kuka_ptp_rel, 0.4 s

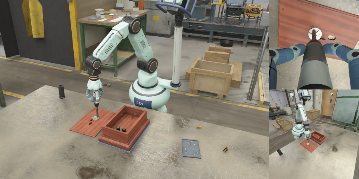R joints 22 16 102 5 52 -9, 425 -172 150, 0 0 -100, 96 -26 0, 29, tips 0 -24 145, 21 13 145, -17 9 144. Torso joints 180. Base. Camera 1561 565 907, -82 -34 -45, -39 92 2

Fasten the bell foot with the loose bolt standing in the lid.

PTP_REL {A1 -0.04, A2 0.41, A3 0.16, A4 0.03, A5 -0.55, A6 -0.02}
GRIP(13.9)
